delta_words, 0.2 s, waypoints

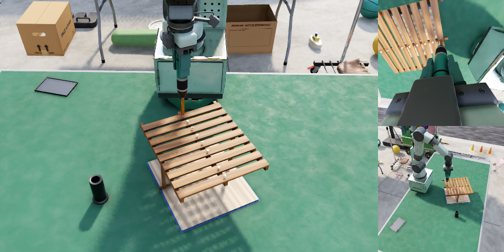R -22 566 841, 0 100 0, -42 0 91, 31. Camera 910, 0 68 73, 100 0 0

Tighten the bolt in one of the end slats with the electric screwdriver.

R right 1 down 6 tipaway 0 close 31
